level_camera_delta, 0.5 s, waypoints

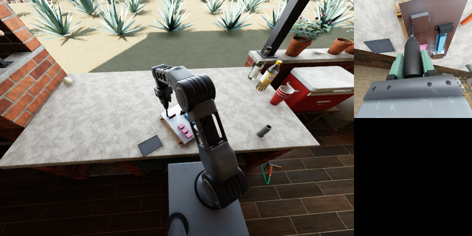R -71 546 529, 10 98 -14, 81 0 59, 37. Base. Head -4 54. Camera 764, 0 81 59, 100 0 0

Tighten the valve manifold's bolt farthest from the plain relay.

R500511499500500500463 B500500500 E499500
